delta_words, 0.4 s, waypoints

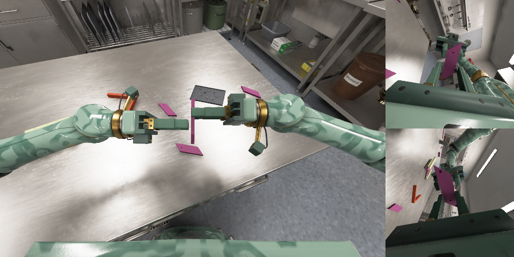R 9 272 226, -100 0 0, 0 -87 -50, 27. L -22 285 202, 100 1 -1, 0 -86 -51, 38. Base. Head 0 56. Camera 478, 0 83 56, 100 0 0

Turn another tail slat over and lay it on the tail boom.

R right 0 close 27 L right 11 away 1 tipaway 0
